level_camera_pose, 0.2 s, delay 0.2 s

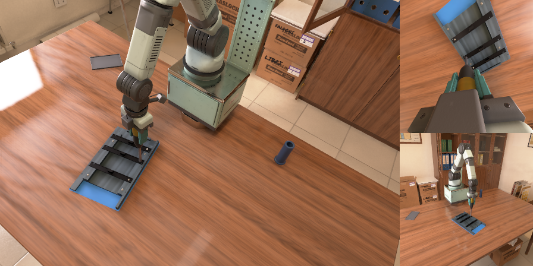R -111 759 573, 0 100 0, -74 0 67, 37. Camera 1703, 10 78 62, 99 -12 0
R472690393500600500426500567037

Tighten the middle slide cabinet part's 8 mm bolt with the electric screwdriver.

R472690393500600500426500567000
